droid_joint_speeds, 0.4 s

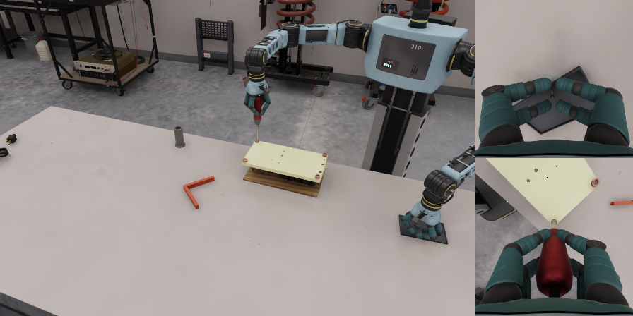R joints 87 59 -87 75 92 -88 41, 541 -385 242, 1 7 -100, 91 -41 -2, 5, tips 20 -11 129, 19 10 129, -19 6 128, -19 -8 128. L joints 57 40 -78 62 72 -67 100, 544 310 14, 3 -1 -100, -20 -98 0, 4, tips 19 10 109, 19 -11 109, -19 -11 109, -19 10 109. Torso joints 741. Base. Camera 1558 374 929, -62 -52 -59, -65 76 0

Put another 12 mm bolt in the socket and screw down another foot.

[-0.03, -0.01, -0.01, -0.02, -0.01, 0.03, -0.01, 1.00, 0.000, 0.000, 0.000, 0.000, 0.000, 0.000, 0.000, 0.000, 0.000, 0.000, 0.000, 0.000, 0.00, -0.01, 0.00, -0.01, 0.00, 0.00, 0.00, 0.96, 0.000, 0.000, 0.000, 0.000, 0.000, 0.000, 0.000, 0.000, 0.000, 0.000, 0.000, 0.000, 0.000, 0.000, 0.000, 0.000]
